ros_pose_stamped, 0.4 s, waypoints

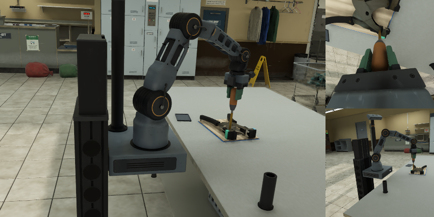R 474 185 208, -1 0 -100, 54 -84 -1, 34. Base. Camera -151 -1150 567, 20 93 -29, 98 -20 5
pose: {position: {x: 0.4735, y: 0.1851, z: 0.2080}, orientation: {x: -0.959, y: -0.283, z: 0.002, w: 0.003}}
gripper: {position: 0.0340}
base: {forward: 0.0000, left: 0.0000, turn_left: 0.000}

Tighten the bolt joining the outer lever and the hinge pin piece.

pose: {position: {x: 0.4753, y: 0.1845, z: 0.2080}, orientation: {x: -0.959, y: -0.283, z: -0.001, w: 0.001}}
gripper: {position: 0.0241}
